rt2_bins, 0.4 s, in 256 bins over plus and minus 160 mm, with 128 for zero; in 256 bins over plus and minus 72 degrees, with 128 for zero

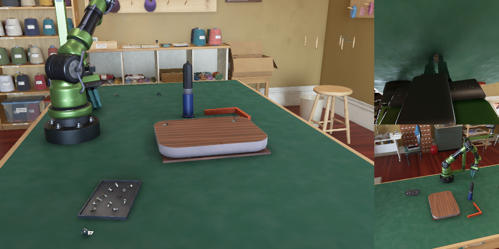R 45 306 18, 26 -33 -91, 78 62 0, 13. Camera 200 -1078 375, 15 94 -32, 99 -16 -1

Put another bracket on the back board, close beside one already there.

0 128 128 133 128 128 128 232
